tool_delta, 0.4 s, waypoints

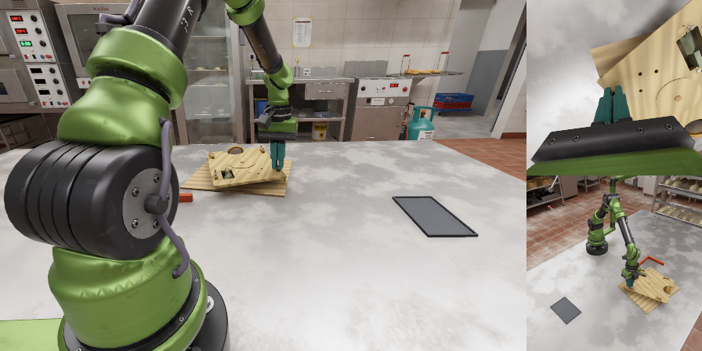R 37 254 615, 1 100 -1, -97 1 24, 6. Camera 314, -1 43 90, 100 1 0

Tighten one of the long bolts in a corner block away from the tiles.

R498504501499500577501
